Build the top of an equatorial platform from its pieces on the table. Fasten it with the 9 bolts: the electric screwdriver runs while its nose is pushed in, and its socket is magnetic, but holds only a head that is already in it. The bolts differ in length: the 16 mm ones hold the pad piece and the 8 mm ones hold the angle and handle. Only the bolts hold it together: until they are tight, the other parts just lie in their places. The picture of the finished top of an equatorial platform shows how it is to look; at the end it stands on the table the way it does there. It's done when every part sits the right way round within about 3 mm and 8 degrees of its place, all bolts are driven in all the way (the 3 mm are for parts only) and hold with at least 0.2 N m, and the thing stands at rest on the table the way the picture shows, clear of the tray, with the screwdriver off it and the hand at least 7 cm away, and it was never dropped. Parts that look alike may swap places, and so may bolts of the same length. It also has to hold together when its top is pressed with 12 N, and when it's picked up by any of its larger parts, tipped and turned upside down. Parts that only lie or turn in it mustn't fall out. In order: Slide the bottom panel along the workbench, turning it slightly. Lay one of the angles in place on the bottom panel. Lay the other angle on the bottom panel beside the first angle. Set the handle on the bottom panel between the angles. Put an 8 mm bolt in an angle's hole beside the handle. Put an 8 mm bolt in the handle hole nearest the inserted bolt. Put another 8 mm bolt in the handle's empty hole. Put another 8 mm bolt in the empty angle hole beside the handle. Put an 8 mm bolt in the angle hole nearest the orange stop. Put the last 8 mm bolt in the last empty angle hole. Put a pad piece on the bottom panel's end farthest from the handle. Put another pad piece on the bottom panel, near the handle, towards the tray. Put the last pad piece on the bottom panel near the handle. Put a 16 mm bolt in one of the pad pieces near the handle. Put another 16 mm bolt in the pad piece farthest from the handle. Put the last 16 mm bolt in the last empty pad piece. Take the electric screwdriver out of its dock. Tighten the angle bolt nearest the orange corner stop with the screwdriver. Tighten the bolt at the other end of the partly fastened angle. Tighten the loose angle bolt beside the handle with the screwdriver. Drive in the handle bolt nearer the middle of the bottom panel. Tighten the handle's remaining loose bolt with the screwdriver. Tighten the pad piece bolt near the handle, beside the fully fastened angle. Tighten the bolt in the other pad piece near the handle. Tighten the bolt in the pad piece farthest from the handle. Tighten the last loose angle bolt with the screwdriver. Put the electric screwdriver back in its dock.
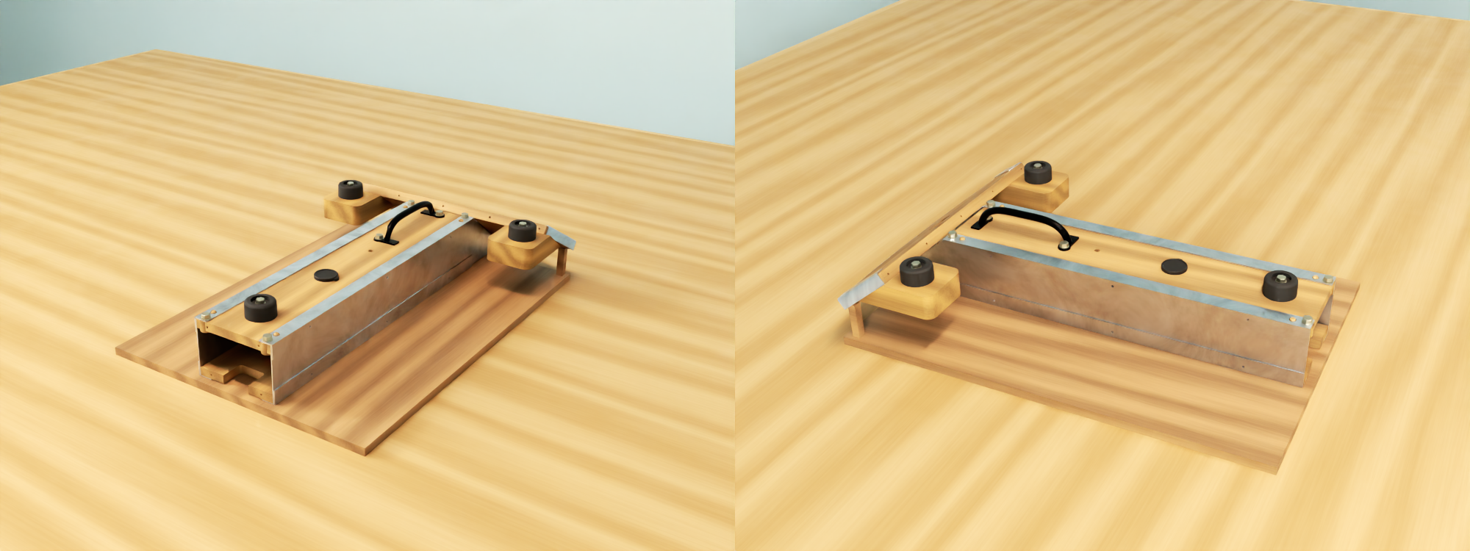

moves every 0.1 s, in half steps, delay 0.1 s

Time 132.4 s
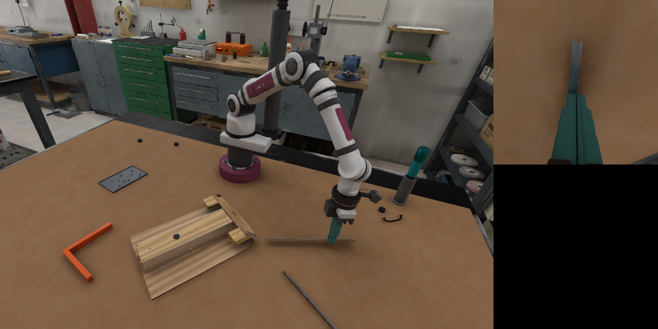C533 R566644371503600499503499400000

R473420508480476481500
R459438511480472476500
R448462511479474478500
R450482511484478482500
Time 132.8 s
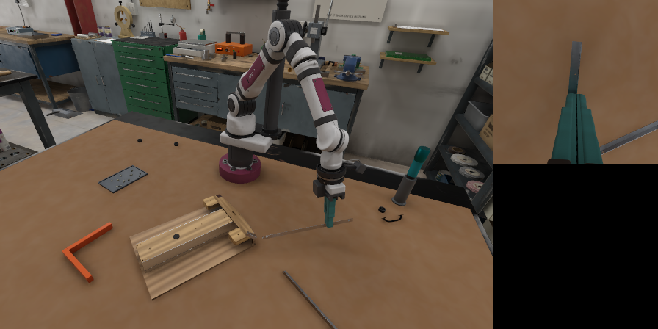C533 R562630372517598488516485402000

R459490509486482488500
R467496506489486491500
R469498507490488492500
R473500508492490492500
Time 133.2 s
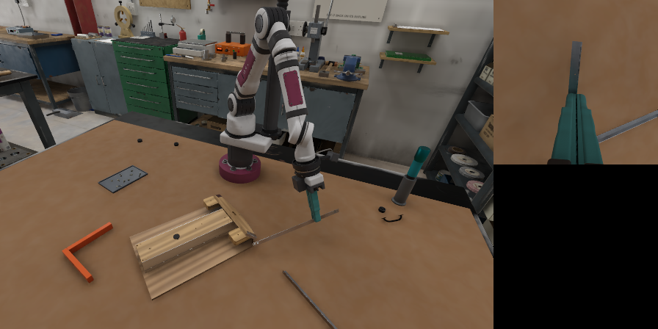C533 R553627374531593480527471408000

R474500506492490492500
R475502507494490493500
R476502505494490493500
R476502505494490493500
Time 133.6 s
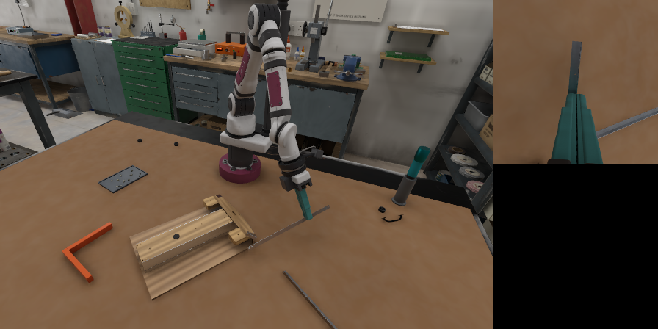C533 R548627375538590478531465412000

R474500504492490492500
R474500504490490492500
R472500505490488492500
R466500508489486491500
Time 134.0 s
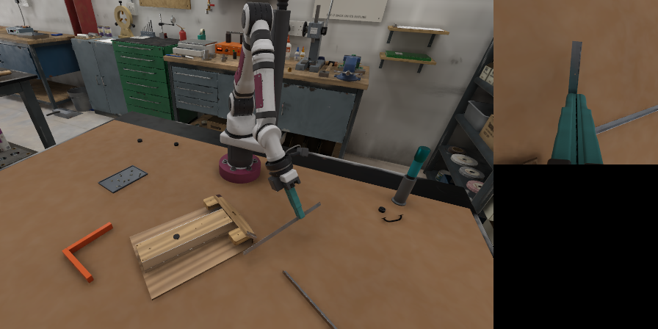C533 R542627376546585475535457417000

R461500510488484488500
R456500512486482486500
R449498513483478484500
R438498513480474481500
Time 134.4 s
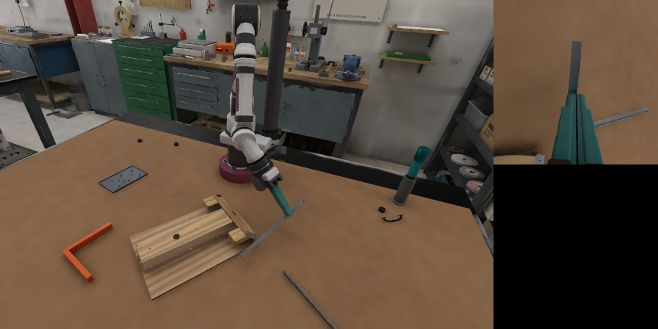C533 R535626378555579474539448424000

R428498516477470477500
R419498518473466471500
R410500523470462468500
R404504527470460468500
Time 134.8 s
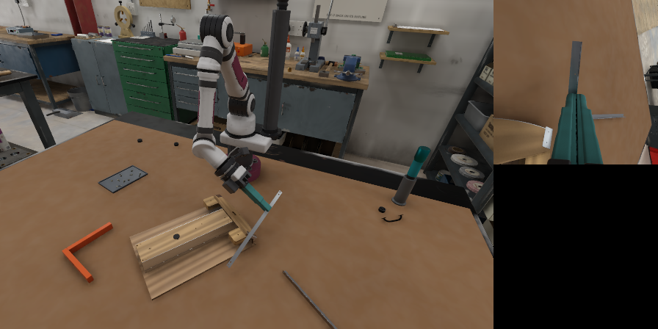C533 R519625381576560475541426446000

R403506531469460470500
R404506531468458467500
R405504530468458467500
R407504526471460471500
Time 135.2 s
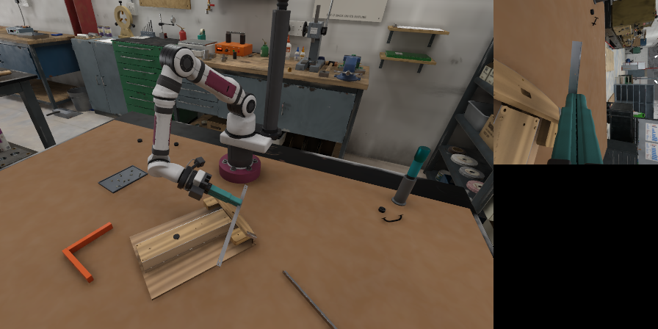C533 R499624387593535488531408476000

R411504521474466474500
R420508521479472478500
R431514519485480483500
R459526511493488491500
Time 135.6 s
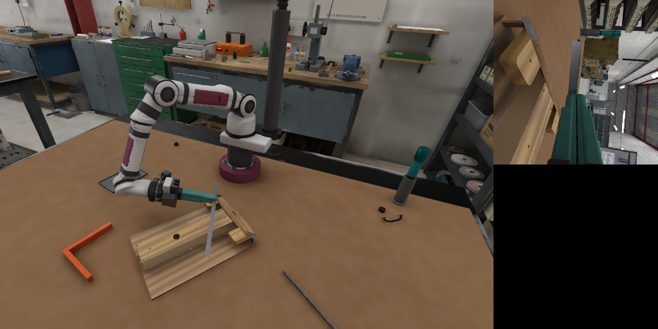C533 R481625392599516504516401499000

R486534503497494497500
R499532502
R501524503
R499516502
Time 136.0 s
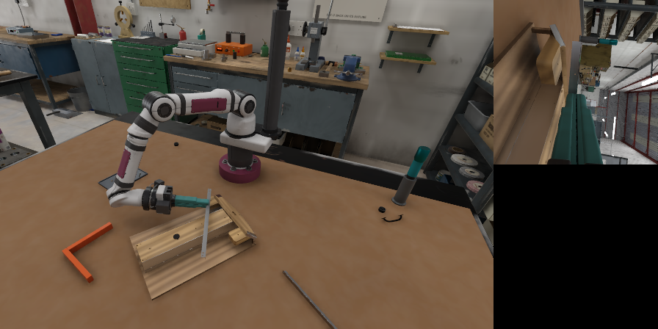C533 R477630393599513507513401502000

R500514500
R498510499
R500508500
R500504500
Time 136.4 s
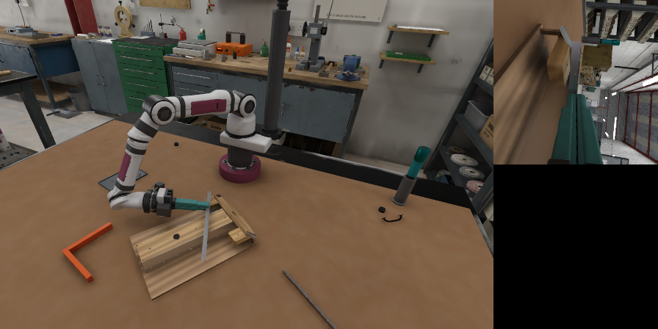C533 R477633393599513508513401502000

hold
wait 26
R500502500
R500504500500500500528
hold
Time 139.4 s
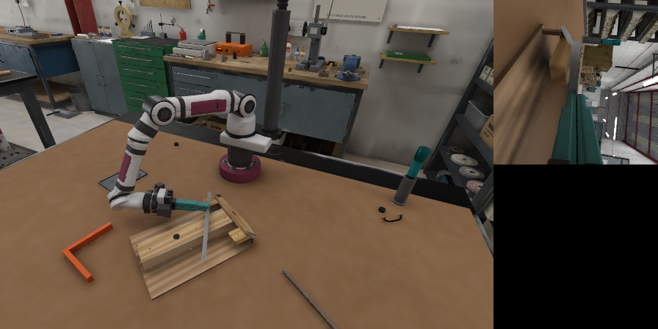C533 R477634393599514508514401502000

hold
hold
hold
hold
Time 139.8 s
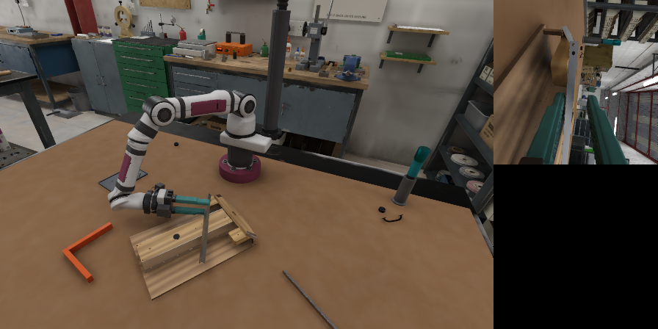C533 R477634393599514508514401502028

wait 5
R500502500
R498506499
R496506500
R491504501
R485500500
